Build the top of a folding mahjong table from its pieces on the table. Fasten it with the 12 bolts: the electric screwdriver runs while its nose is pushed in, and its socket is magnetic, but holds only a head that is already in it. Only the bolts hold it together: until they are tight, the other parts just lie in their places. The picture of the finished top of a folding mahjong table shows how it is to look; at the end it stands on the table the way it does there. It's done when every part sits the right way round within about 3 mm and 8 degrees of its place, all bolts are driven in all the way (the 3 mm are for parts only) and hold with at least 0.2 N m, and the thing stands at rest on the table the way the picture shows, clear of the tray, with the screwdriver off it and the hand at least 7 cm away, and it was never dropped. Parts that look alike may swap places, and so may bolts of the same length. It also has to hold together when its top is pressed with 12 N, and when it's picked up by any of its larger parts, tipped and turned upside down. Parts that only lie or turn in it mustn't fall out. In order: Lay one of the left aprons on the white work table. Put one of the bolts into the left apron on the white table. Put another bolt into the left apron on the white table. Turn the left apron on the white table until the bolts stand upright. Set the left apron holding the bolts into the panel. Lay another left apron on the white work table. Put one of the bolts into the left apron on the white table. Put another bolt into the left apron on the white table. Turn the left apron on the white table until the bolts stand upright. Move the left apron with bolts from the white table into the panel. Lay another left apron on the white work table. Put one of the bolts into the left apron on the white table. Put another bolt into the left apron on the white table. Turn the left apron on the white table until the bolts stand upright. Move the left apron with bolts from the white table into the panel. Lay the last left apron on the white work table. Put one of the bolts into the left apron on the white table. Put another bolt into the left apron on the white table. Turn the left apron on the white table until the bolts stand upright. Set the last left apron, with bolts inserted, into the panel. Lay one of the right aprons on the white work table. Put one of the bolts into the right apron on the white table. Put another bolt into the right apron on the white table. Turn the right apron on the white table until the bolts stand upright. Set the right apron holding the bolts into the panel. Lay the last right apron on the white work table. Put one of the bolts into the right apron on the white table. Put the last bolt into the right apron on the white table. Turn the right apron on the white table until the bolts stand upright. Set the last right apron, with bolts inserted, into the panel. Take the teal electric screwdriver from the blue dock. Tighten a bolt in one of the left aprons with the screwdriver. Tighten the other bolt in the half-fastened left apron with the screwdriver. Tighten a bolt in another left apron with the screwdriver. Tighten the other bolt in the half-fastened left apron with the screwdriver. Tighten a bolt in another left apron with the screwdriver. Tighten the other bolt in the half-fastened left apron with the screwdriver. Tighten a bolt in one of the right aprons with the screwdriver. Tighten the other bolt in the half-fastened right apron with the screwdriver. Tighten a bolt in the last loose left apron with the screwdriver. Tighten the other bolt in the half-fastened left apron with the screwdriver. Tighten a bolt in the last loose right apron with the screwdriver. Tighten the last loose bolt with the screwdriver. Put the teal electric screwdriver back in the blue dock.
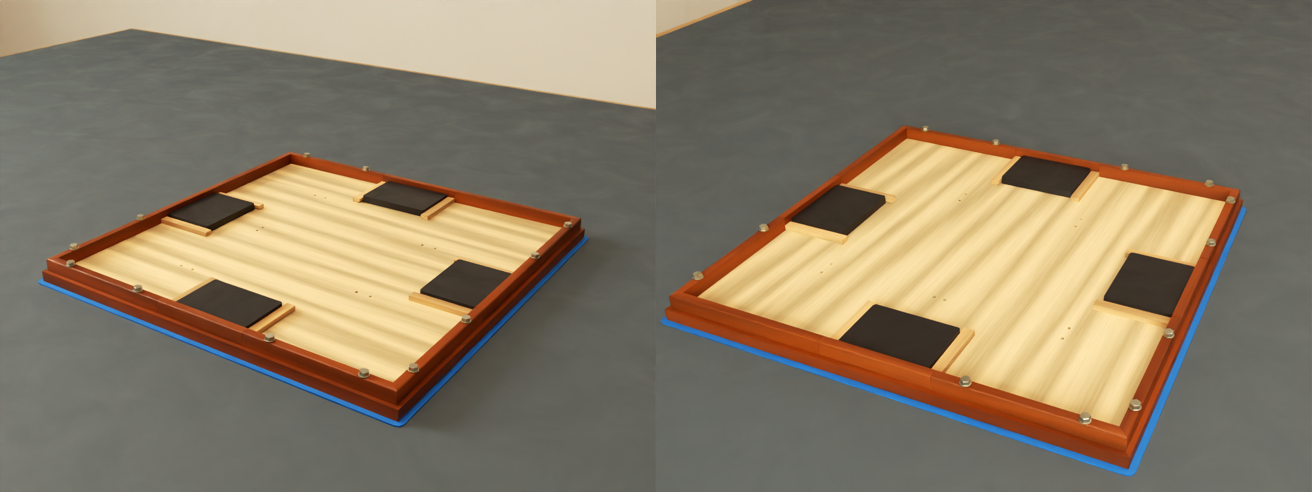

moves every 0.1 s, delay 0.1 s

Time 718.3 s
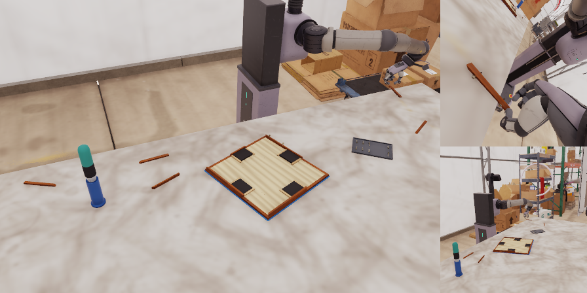C537 R706719672499600500401499489010t515523590i514556592m506537562r492534555e671651640

hold
hold
hold
hold
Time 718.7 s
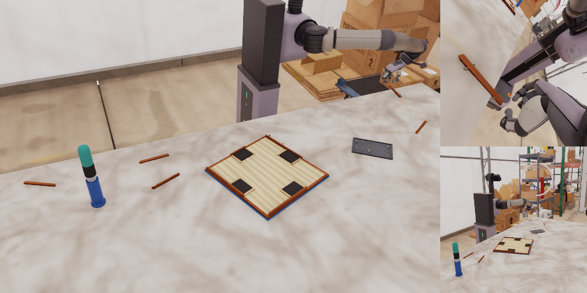C537 R706719675499600501401499489010t515523590i514556592m506537562r492534555e671652642

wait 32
R499500499
R500503494500501500500
R501507490
R502510488
R502511491500501500500
